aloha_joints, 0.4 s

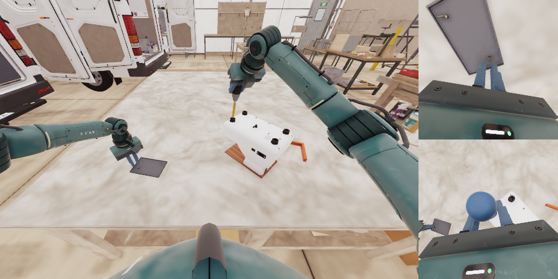R joints 84 19 -55 71 53 -85 27, 672 -108 339, 60 16 -79, 25 -97 -1, 36. L joints 88 44 -115 66 -80 65 -114, 550 353 35, 0 0 -100, -71 70 0, 12. Torso joints 366. Base. Head 0 40. Camera 114 0 544, 77 0 -64, 0 -100 0
[1.539, 0.763, -2.010, 1.153, -1.392, 1.142, -1.995, 0.11, 1.466, 0.336, -0.952, 1.243, 0.933, -1.491, 0.474, 0.33, 0.366, 0.000, 0.000, 0.000, 0.001, 0.698]

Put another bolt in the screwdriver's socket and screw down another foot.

[1.538, 0.762, -2.010, 1.152, -1.392, 1.143, -1.995, 0.11, 1.462, 0.338, -0.952, 1.246, 0.932, -1.491, 0.475, 0.24, 0.366, 0.000, 0.000, 0.000, 0.001, 0.699]
